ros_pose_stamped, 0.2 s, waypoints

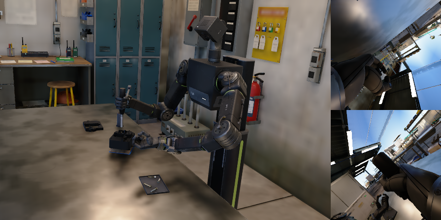R 484 -90 269, -25 96 7, 96 24 15, 0, tips 31 54 86, 16 29 61, 5 27 61, -7 23 58, -18 23 58. L 528 149 189, 65 -6 76, -72 27 64, 1, tips 14 -29 90, 15 -50 92, 5 -36 62, -8 -34 55, -18 -33 50. Base. Camera 1020 1390 699, -43 -86 -28, -90 43 6
right_pose: {position: {x: 0.4837, y: -0.0905, z: 0.2692}, orientation: {x: -0.374, y: -0.571, z: -0.489, w: 0.543}}
right_gripper: {position: 0.0000}
right_thumb: {thumb_x: 0.0307, thumb_y: 0.0540, thumb_z: 0.0859}
right_index: {index_x: 0.0163, index_y: 0.0288, index_z: 0.0613}
right_middle: {middle_x: 0.0047, middle_y: 0.0273, middle_z: 0.0611}
right_ring: {ring_x: -0.0071, ring_y: 0.0235, ring_z: 0.0584}
right_little: {little_x: -0.0176, little_y: 0.0230, little_z: 0.0577}
left_pose: {position: {x: 0.5280, y: 0.1494, z: 0.1894}, orientation: {x: 0.230, y: 0.260, z: 0.556, w: 0.755}}
left_gripper: {position: 0.0009}
left_thumb: {thumb_x: 0.0140, thumb_y: -0.0293, thumb_z: 0.0904}
left_index: {index_x: 0.0153, index_y: -0.0495, index_z: 0.0919}
left_middle: {middle_x: 0.0052, middle_y: -0.0362, middle_z: 0.0622}
left_ring: {ring_x: -0.0080, ring_y: -0.0342, ring_z: 0.0551}
left_little: {little_x: -0.0180, little_y: -0.0330, little_z: 0.0500}
base: {forward: 0.0000, left: 0.0000, turn_left: 0.000}

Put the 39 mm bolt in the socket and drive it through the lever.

right_pose: {position: {x: 0.4836, y: -0.0903, z: 0.2698}, orientation: {x: -0.375, y: -0.572, z: -0.489, w: 0.541}}
right_thumb: {thumb_x: 0.0282, thumb_y: 0.0629, thumb_z: 0.0801}
right_index: {index_x: 0.0181, index_y: 0.0378, index_z: 0.0424}
right_middle: {middle_x: 0.0043, middle_y: 0.0382, middle_z: 0.0460}
right_ring: {ring_x: -0.0084, ring_y: 0.0364, ring_z: 0.0415}
right_little: {little_x: -0.0191, little_y: 0.0341, little_z: 0.0368}
left_pose: {position: {x: 0.5265, y: 0.1574, z: 0.1942}, orientation: {x: 0.184, y: 0.350, z: 0.528, w: 0.752}}
left_thumb: {thumb_x: 0.0140, thumb_y: -0.0294, thumb_z: 0.0904}
left_index: {index_x: 0.0151, index_y: -0.0498, index_z: 0.0911}
left_middle: {middle_x: 0.0051, middle_y: -0.0364, middle_z: 0.0621}
left_ring: {ring_x: -0.0080, ring_y: -0.0342, ring_z: 0.0552}
left_little: {little_x: -0.0179, little_y: -0.0330, little_z: 0.0501}
